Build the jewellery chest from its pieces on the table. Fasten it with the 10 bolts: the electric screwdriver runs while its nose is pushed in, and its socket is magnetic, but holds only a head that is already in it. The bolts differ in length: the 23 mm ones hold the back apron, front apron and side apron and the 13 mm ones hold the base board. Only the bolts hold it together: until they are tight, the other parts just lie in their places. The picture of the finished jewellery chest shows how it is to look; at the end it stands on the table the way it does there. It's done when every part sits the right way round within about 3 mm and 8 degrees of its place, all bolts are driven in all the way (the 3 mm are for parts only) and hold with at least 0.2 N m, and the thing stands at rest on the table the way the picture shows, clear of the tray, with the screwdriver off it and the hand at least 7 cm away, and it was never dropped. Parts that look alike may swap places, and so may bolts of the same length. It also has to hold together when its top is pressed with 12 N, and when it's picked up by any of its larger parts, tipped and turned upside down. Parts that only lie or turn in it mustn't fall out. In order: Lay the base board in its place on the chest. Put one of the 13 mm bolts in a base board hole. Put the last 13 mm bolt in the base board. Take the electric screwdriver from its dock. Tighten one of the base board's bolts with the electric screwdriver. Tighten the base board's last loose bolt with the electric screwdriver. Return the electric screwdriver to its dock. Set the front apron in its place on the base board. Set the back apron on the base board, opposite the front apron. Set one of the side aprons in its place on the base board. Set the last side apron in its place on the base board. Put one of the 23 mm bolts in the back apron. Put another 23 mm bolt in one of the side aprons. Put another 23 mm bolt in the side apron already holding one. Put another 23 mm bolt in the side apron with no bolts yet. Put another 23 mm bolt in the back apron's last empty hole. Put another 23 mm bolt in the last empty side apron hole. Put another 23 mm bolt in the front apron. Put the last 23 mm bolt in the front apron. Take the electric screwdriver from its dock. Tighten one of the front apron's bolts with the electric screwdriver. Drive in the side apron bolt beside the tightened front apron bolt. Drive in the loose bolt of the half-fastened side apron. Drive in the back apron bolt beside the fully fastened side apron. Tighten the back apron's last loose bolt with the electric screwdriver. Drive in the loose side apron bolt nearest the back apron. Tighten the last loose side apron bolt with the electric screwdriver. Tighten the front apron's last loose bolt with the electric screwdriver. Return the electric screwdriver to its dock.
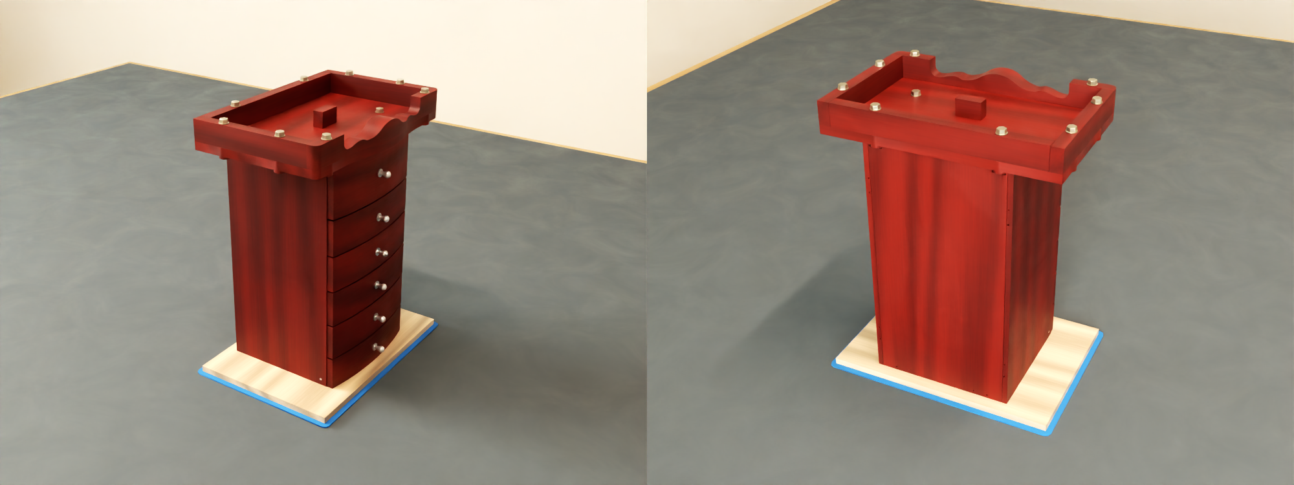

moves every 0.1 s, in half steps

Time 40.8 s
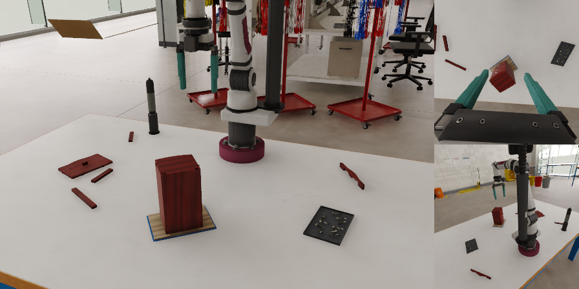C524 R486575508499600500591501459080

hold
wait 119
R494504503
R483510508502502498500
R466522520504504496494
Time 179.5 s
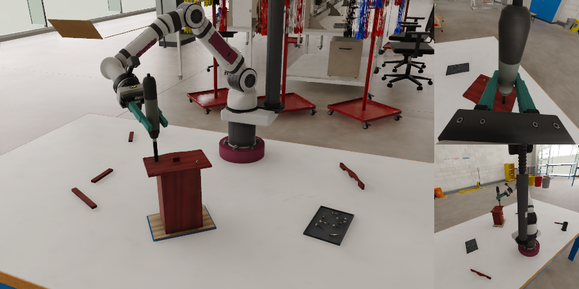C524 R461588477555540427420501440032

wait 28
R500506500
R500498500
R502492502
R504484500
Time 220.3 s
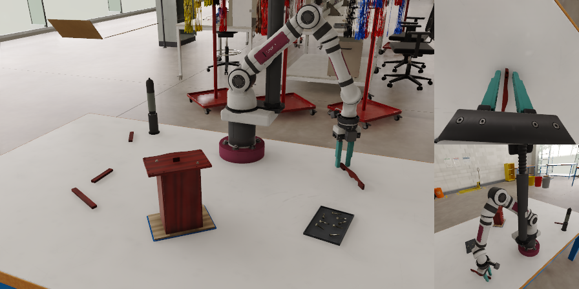C524 R604660557499600499599501515026

R500506500
R500502500500500500505
hold
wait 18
R500500500500500500479
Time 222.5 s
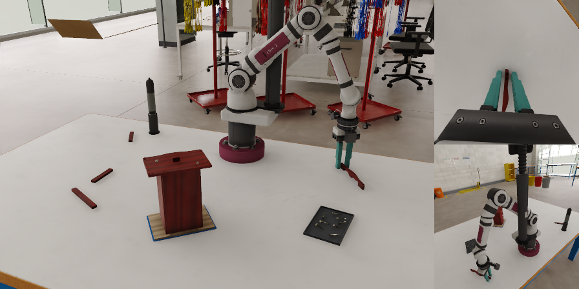C524 R604661557499600499599501515021

hold
hold
hold
hold
R500494500
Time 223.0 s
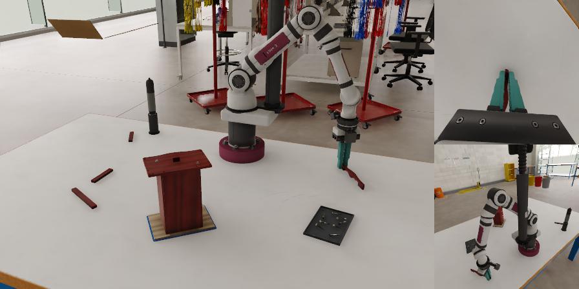C524 R604661557499600499599501515008

R500486500
R500476500
R500470500
R500474500
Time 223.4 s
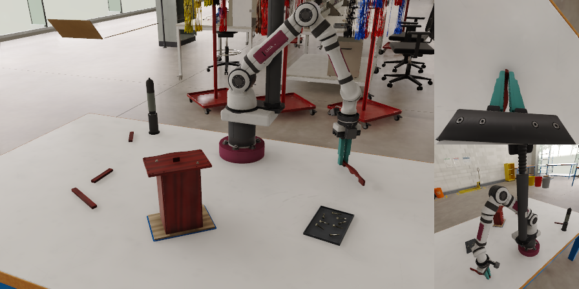C524 R604657557500600499599501515008

R500480500
R500490500
hold
hold
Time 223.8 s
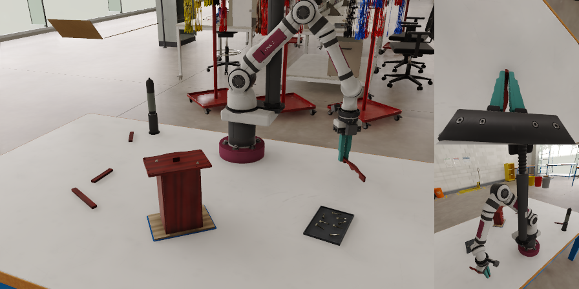C524 R604654557499600499599501515008

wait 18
R500498500
R498490498502500502500
R492482495504500504500
R474470483509502507500
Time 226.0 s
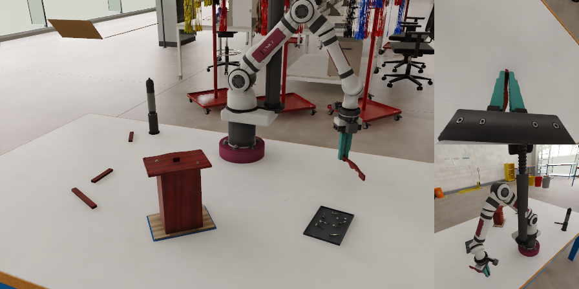C524 R603652556498600501599502515008

R451462470517504512500
R432460458523506507500
R423462451524508499500
R419464447520510484500
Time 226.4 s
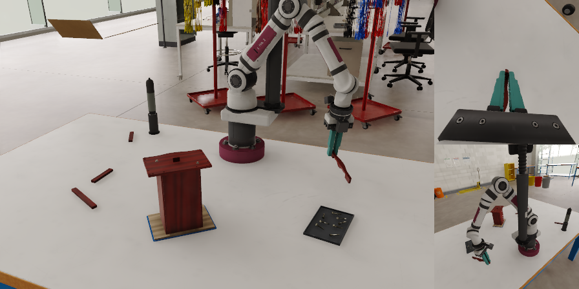C524 R590643548498598517599500511008

R419466447513510475500
R417464448507510471500
R413460448503512470500
R413460450499512470500
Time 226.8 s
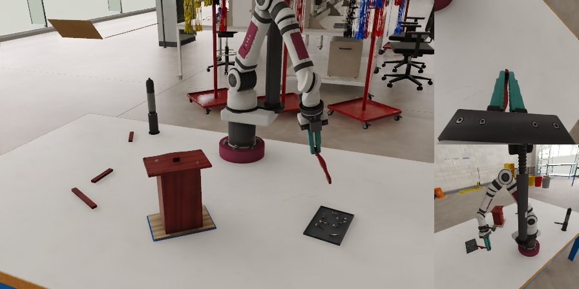C524 R573635537522595522597477502008

R415460452497514470500
R415462452494514467500
R413462452492516465500
R413462452488518464500
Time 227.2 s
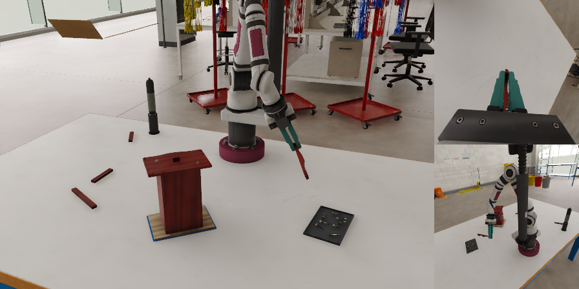C524 R555627527548587514588453493008

R413460454484520464500
R411460452480522462500
R411462452476524459500
R409464452474524459500
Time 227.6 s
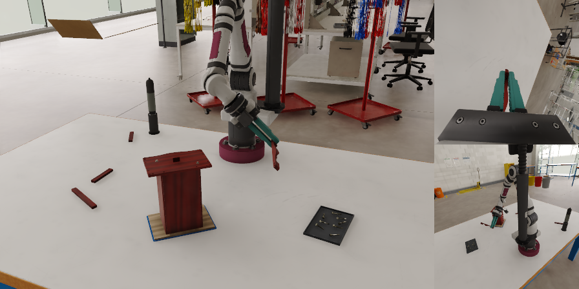C524 R537618517571570493569428490008

R407462451470526458500
R405464453466530458500
R405466453467534456500
R404470455469536456500
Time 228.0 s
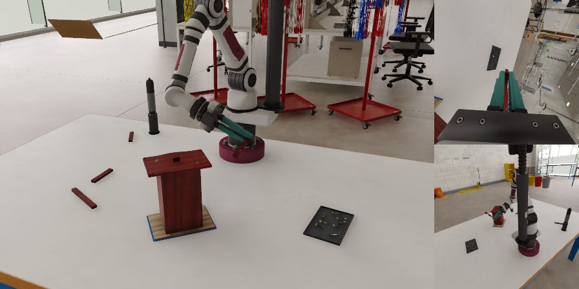C524 R518611508584541465542410496008

R406472455473540455500
R412476458481540456500
R420482463489538458500
R433490472494532463500
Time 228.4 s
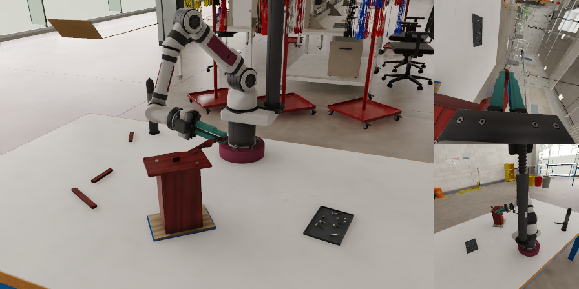C524 R500607500579511440513401500008

R448498480497526470500
R465512486500516480500
R483524492501508490500
R494526497500504496500
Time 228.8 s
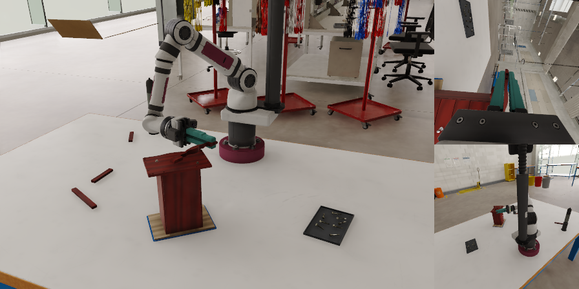C524 R494609498574501432500400499008

R498520500
R500512500
hold
hold
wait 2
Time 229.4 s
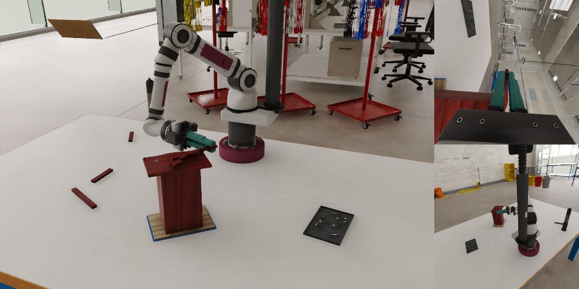C524 R494611498573501432500400499008

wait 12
R500502500
R500506498
R500510498
R500510498500502500514
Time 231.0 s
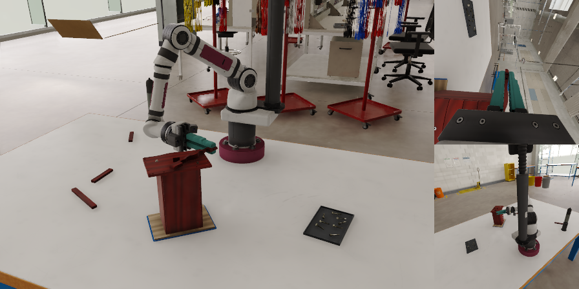C524 R494613497573501432500400499008

R500506500500502500512
R500504500
hold
hold
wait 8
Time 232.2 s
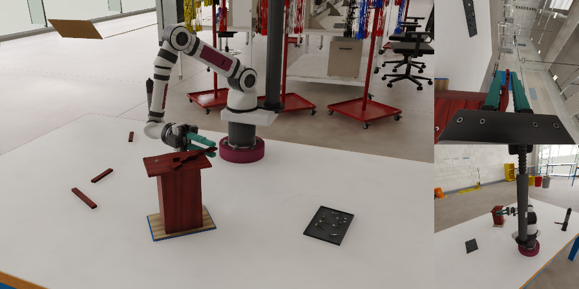C524 R494614497573501431500400499020

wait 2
R498500500
R496500502
R493500505
R491500511
R486496515
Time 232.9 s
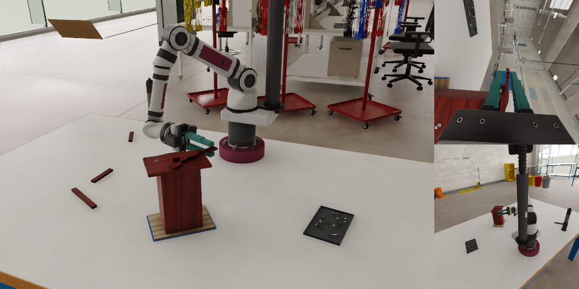C524 R493614498573501431500400499020

R487490513
R489480509504498502500
R494466503509494505500
R496458498519490510500
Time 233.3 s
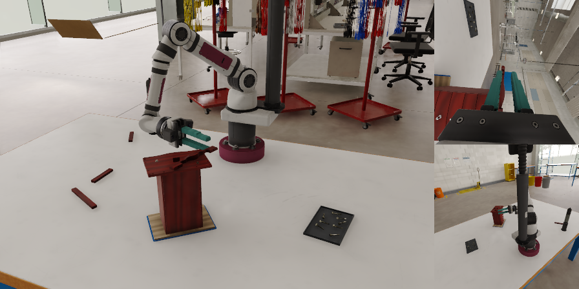C524 R491610500574504432502400496020

R495458491532486520500
R490462485541486529504
R482468478544486537500
R477476471545486543500
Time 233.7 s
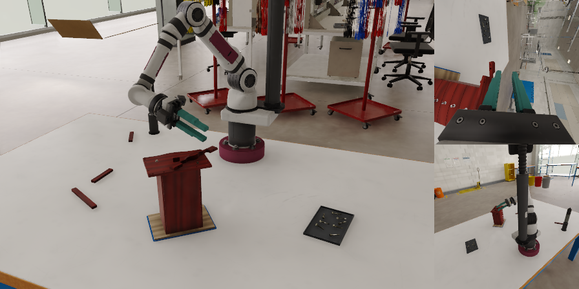C524 R489602497576535445522407471024

R472484463547488550500
R467492456548492556500
R461504449546496557500
R458514447544500559500
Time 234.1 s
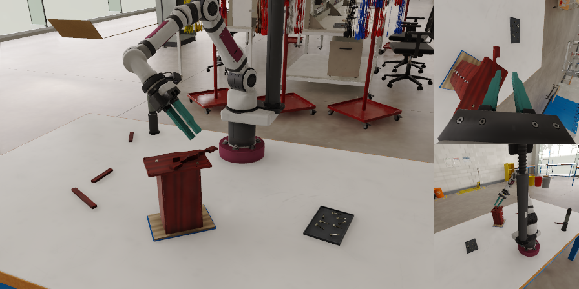C524 R482600489557576470556436447024

R458522447540502559500
R460526447536504558500
R463530452530506556500
R468532460523506549504
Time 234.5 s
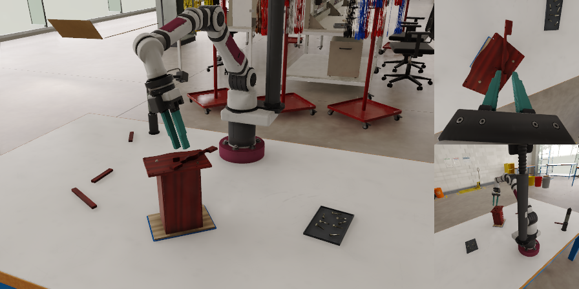C524 R474604478521597492572479434024

R475530469518504540500
R483530476511502527497
R491534487506502515500
R496534496
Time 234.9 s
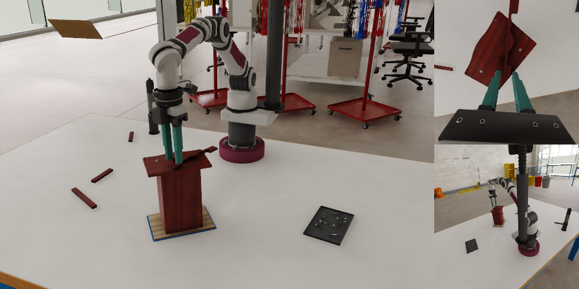C524 R471610473501600500573500432025

R500526500
R500516502
R500508500500500502500
hold
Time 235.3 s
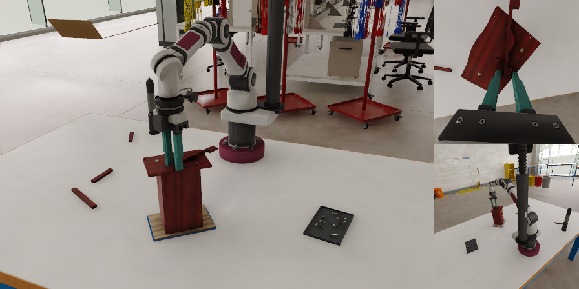C524 R470614473500600501573501431025

hold
hold
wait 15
R500500500500500500475
hold
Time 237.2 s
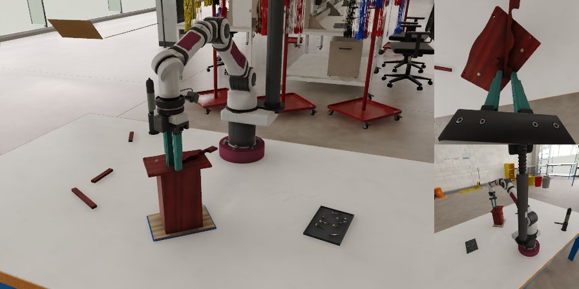C524 R470614473499600501573501432015

hold
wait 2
R500494500
R502488502
R502480502
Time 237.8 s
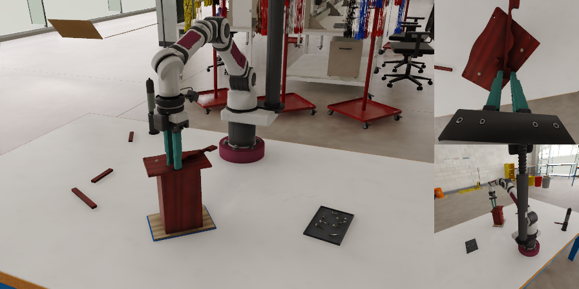C524 R470613473499600500573501431016

R500472500
R500470500
R500476500
R500488500
